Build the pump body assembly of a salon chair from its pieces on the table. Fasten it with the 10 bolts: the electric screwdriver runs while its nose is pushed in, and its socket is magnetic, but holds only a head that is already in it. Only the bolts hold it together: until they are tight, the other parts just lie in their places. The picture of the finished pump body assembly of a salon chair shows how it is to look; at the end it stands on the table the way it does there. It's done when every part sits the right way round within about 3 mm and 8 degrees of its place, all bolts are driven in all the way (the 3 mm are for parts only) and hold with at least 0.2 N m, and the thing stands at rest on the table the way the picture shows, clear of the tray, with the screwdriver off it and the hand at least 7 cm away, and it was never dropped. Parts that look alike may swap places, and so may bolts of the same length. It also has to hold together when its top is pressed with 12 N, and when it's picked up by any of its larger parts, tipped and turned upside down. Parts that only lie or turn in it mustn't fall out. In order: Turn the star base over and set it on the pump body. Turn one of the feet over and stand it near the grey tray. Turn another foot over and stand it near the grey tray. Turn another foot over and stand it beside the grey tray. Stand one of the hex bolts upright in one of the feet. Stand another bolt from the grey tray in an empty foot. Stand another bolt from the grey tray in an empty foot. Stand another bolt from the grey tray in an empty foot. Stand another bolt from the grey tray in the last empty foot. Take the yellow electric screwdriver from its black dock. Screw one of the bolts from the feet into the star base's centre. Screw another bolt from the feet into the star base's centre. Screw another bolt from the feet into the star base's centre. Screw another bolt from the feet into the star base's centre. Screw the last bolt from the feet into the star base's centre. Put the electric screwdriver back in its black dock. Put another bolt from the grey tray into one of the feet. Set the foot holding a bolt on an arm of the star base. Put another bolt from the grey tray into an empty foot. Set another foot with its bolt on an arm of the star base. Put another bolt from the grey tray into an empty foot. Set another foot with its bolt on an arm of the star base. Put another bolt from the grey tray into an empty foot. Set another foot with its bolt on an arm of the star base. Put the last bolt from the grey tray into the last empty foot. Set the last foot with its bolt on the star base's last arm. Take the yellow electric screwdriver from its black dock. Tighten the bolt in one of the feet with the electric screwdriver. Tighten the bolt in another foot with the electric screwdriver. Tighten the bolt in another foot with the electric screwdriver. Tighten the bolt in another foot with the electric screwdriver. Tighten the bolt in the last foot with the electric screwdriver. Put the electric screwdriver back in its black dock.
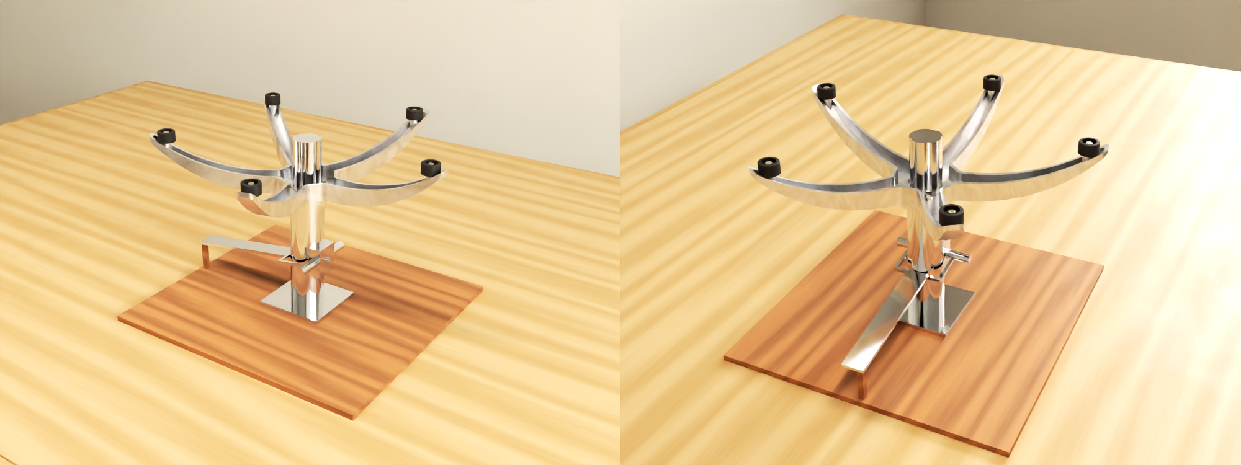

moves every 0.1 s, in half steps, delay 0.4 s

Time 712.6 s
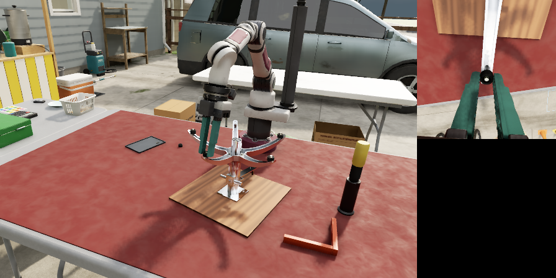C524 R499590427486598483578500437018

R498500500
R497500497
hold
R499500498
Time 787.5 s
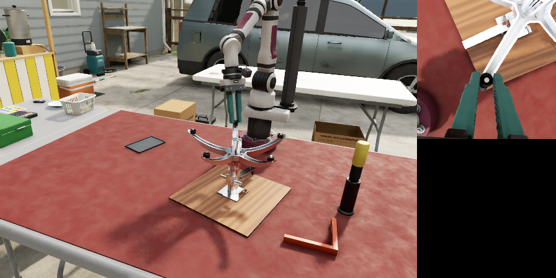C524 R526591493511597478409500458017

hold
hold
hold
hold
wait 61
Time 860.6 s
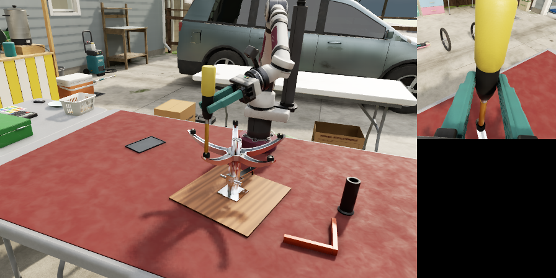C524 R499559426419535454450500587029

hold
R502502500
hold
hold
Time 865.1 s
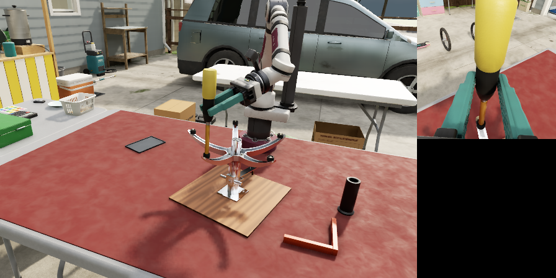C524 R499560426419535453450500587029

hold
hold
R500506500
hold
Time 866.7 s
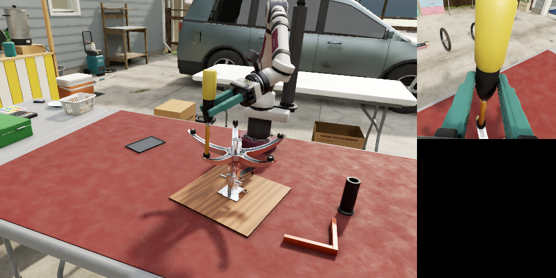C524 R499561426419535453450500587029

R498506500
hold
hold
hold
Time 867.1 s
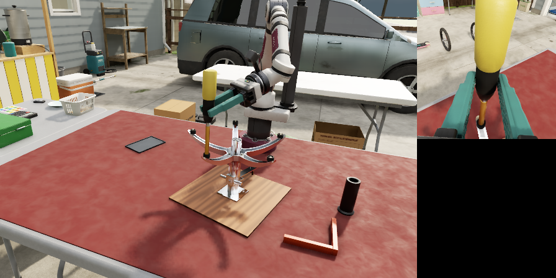C524 R499561426419535453450500587029

R500504500
hold
hold
hold
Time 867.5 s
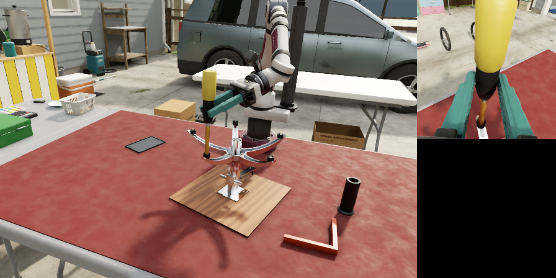C524 R499561426419535453450500587029

R498506500
R500506500500500500500
hold
hold
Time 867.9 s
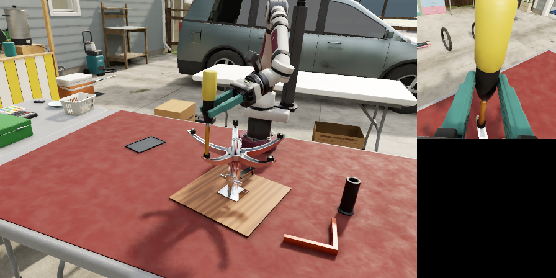C524 R499561426419535453449500586029

hold
hold
hold
hold
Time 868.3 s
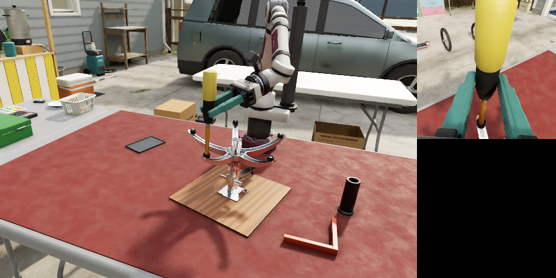C524 R500561426419535453450500587029

hold
hold
hold
hold
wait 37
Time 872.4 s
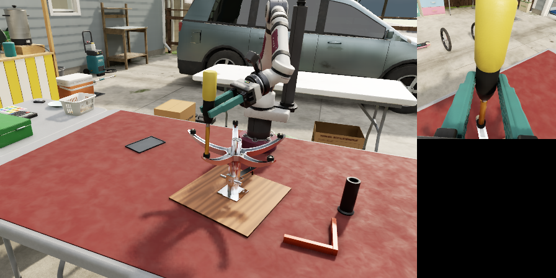C524 R500561426419535453450500587029

hold
hold
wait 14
R498502500
R498500500
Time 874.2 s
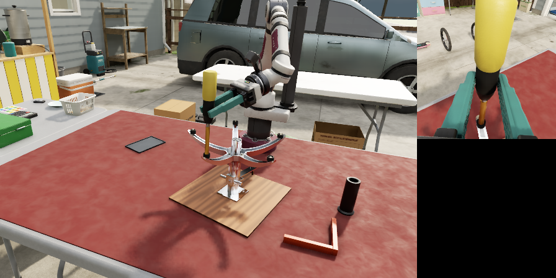C524 R500561426419535453450500587029

R498496500
R500492500
R500486500
R500476500
R499468506
R497466514500502502500
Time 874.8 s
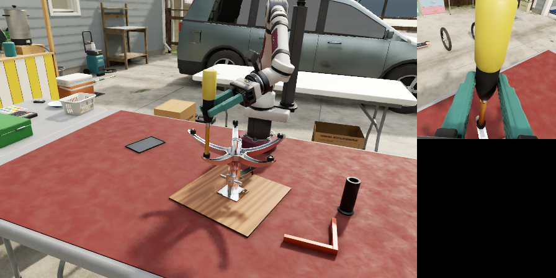C524 R499561426419535453450500587029

R491472529500506500500
R486482548500512500500
R480490571500520500500
R477492591500528502500
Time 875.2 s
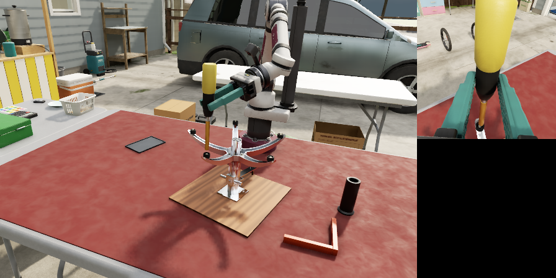C524 R499556427419535453450500587029

R475490601500532500500
R472488602500532500500
R475490591502528500500
R480492571502522500500
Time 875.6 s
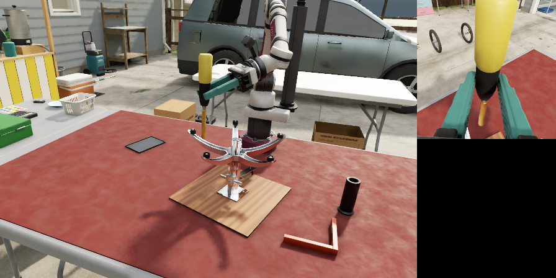C524 R496553438415535461459500591029

R487502550500514500500
R492516531500508500500
R496524516
R498526508
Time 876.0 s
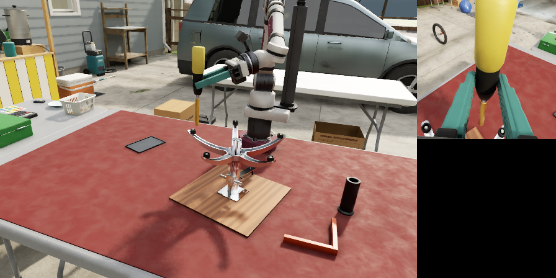C524 R491551456409535477475500597029

R500520502
hold
hold
hold
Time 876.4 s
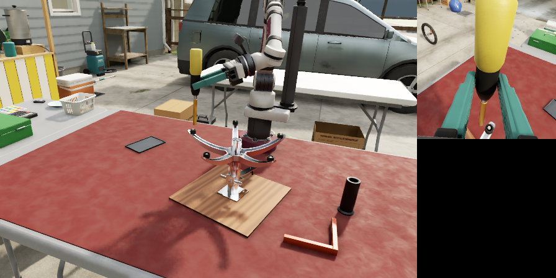C524 R489554463408535483482500598029

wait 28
R499498504
R497498512
R496500517
R495502521
R496504517
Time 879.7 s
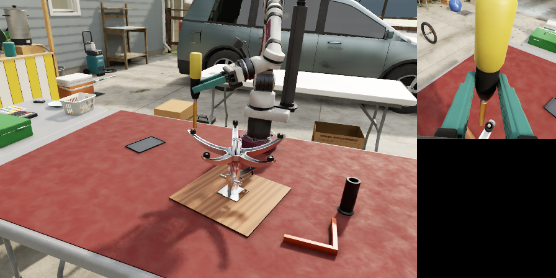C524 R489556463408535483482500598029

R498506510
R500508502
R500508500
R498508500
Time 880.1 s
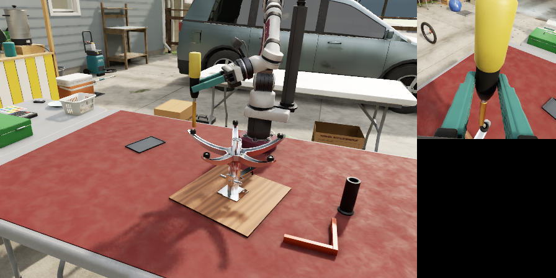C524 R488556466408535483482500598029

R498506500
R498506501
R500502502
hold
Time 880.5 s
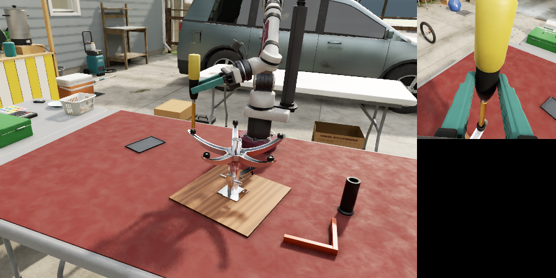C524 R488558467408535483482500598029

R502502500
R502500500
hold
hold
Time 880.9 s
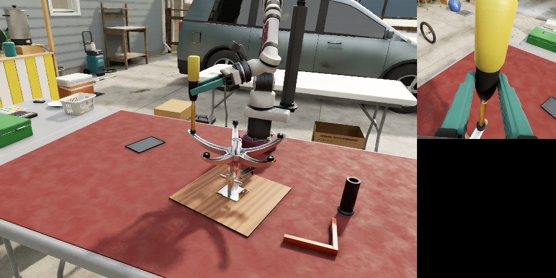C524 R488559468408535483482500598029

hold
R500498500
hold
hold
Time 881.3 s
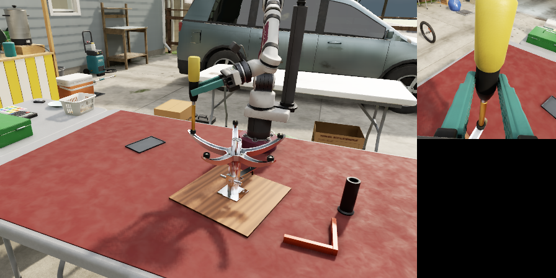C524 R488559468408535483482500598029

hold
R500500500
hold
hold
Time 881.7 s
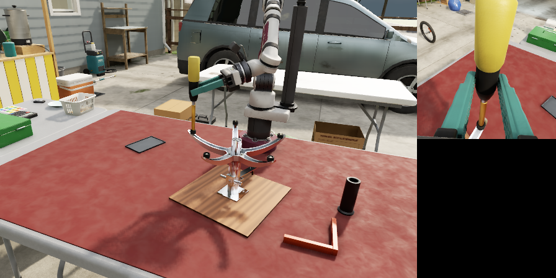C524 R488559468408536483482500598029

hold
hold
hold
hold
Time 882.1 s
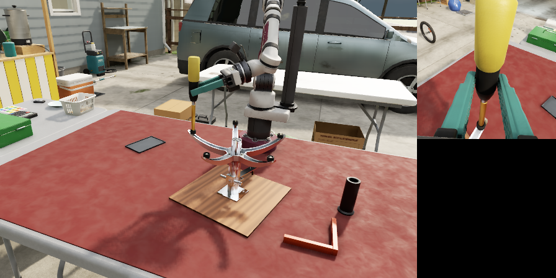C524 R488559468408535483482500598029

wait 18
R500504500
R500508500
R500510500
hold
hold
hold
hold
hold
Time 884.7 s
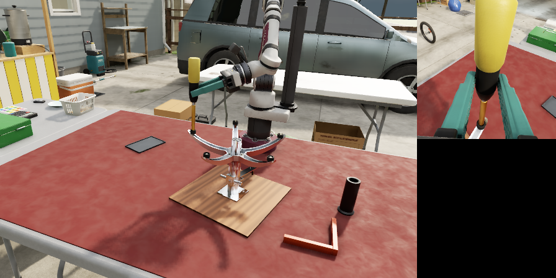C524 R488560468408535483482500598029

hold
hold
hold
R498506500
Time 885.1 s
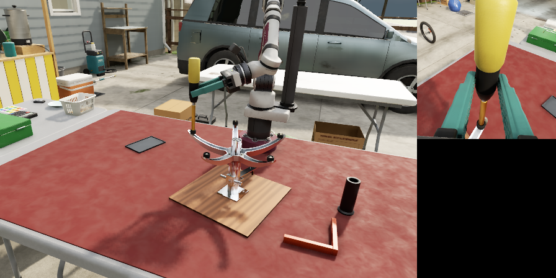C524 R488560468408535483482500598029

hold
hold
R500502500
hold
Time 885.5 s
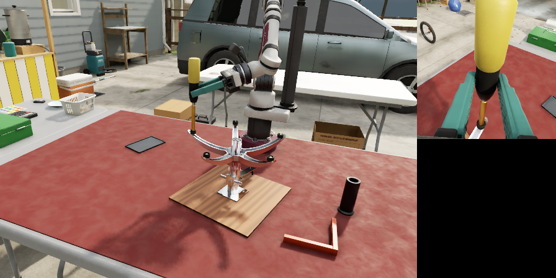C524 R488560468408535483482500598029

R500504500
R498506500
hold
hold
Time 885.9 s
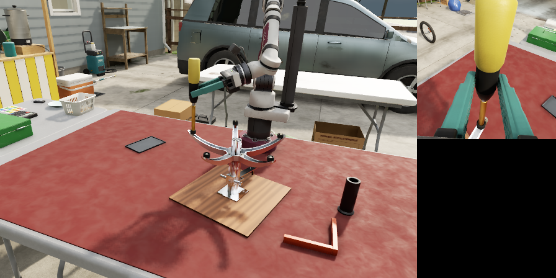C524 R488560468408535483482500598029

hold
hold
R500504500
hold
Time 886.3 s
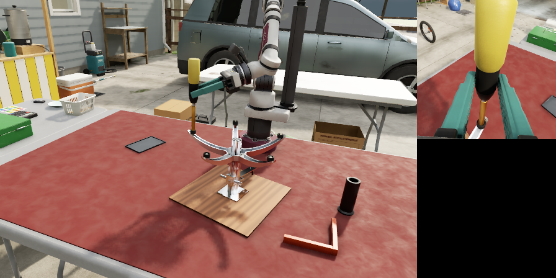C524 R488561468408535483482500598029

hold
hold
hold
R498506500
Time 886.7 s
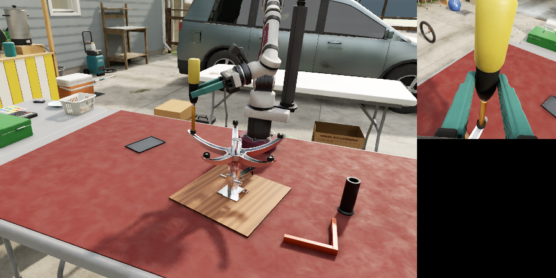C524 R488561468408535483482500598029

hold
R500504500
hold
hold
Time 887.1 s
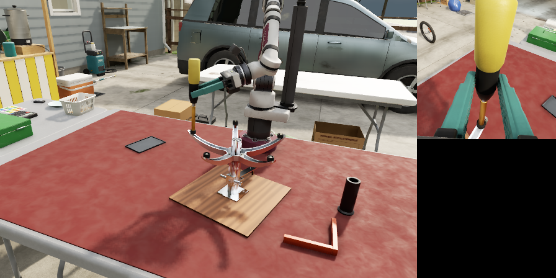C524 R488561468408535483482500598029

hold
hold
R498506500
hold
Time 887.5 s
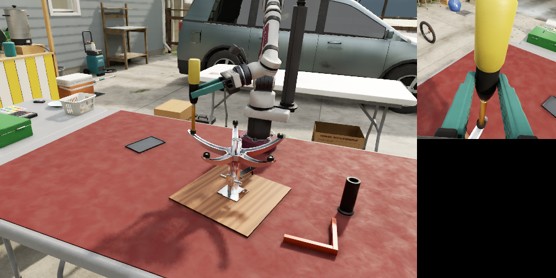C524 R488561468408535483482500598029

R500504502
hold
hold
hold
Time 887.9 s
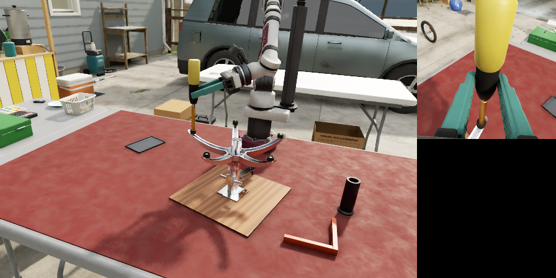C524 R488561467408535483481500598029

hold
hold
hold
hold
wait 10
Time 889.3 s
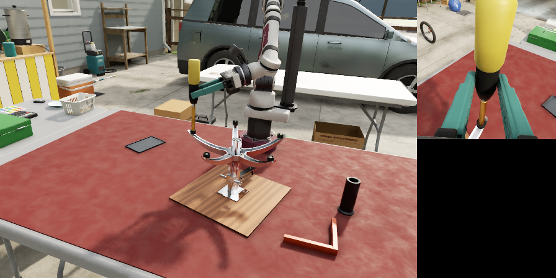C524 R488561468408535483482500598029

hold
hold
hold
hold
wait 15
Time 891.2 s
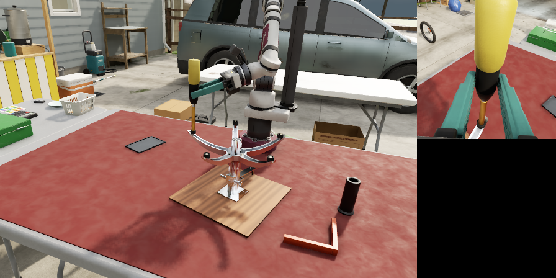C524 R488561468408535483482500598029

hold
hold
hold
hold
hold
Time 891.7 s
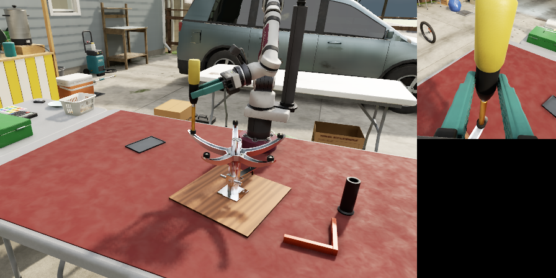C524 R488561468408535483482500598029

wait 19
R500502500
R500500500
R498496500
R498492500
R500488500
R500478500
R504474501
R507470504500502502500
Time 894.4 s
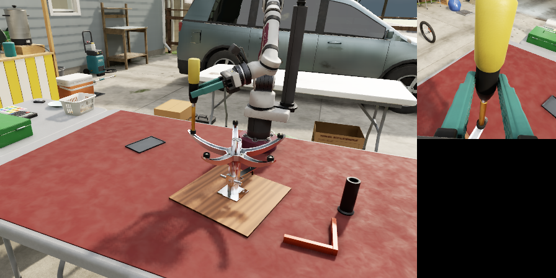C524 R488561468408535483482500598029

R516470510500506502500
R531478518500510500500
R545488526500518500500
R560494534500528500500
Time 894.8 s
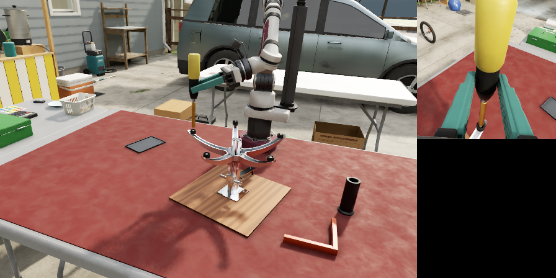C524 R488557468408536483482500598029

R568496540500534500500
R574494543502536500500
R574492543502538500500
R572490541500538500500
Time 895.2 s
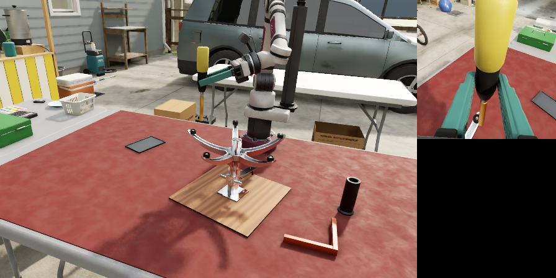C524 R494553471407535490489500599029

R565492537500532500500
R554496532502524500500
R539502524502518500500
R525514515
